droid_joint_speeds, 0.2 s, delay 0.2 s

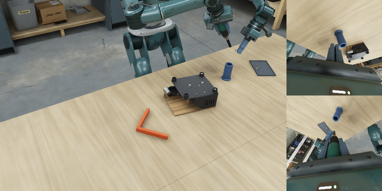R joints 85 25 -72 90 -80 75 -70, 481 29 269, 0 57 -82, -71 -58 -39, 30. L joints 70 49 -74 93 101 -75 87, 484 167 130, -4 -48 -88, 76 -59 28, 3. Torso joints 365. Base. Camera 1260 -852 794, -67 40 -63, 51 86 0

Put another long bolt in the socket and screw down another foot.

[0.02, 0.00, 0.01, 0.00, 0.01, 0.01, 0.01, 1.00, 0.20, -0.01, -0.20, 0.09, 0.16, 0.21, 1.16, 1.00, -0.013, 0.000, 0.000, 0.00]
